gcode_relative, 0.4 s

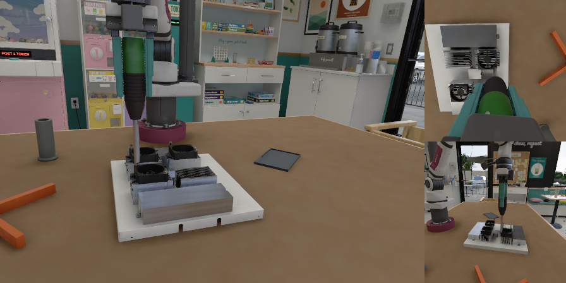R 416 -170 222, 1 1 -100, -20 -98 -1, 37. Camera 949 -277 298, -85 43 -30, 43 90 5

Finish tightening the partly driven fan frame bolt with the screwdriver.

G91 G1 X-0.7 Y0.0 Z-1.4 A0.0 B0.0 C0.0 S27.3
